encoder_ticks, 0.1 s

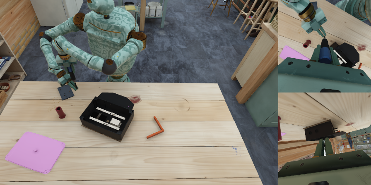R joints 65 53 -87 109 124 -33 126, 426 -72 135, 7 86 -51, -100 8 0, 8. L joints 96 0 -73 87 138 -135 -4, 429 -59 309, -1 -1 -100, -64 77 0, 27. Torso joints 320. Base. Camera 966 694 1083, -59 -28 -76, -47 88 4
2791,2650,1061,3289,3462,1668,3483,8,3137,2053,1215,3037,3617,510,2004,27,320,0,0,2048

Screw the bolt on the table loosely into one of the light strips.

2790,2649,1062,3287,3464,1667,3481,9,3143,2052,1216,3034,3622,509,2003,0,320,0,0,2048
